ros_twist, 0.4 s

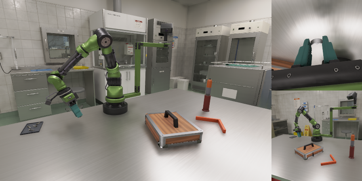R 55 -264 60, 20 37 -91, -98 3 -21, 28. Camera 826 -476 386, -76 60 -25, 62 79 1

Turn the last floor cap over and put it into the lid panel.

twist: {linear: {x: 0.169, y: 0.064, z: 0.036}, angular: {x: -0.21, y: -1.04, z: 1.25}}
gripper: {position: 0.026}
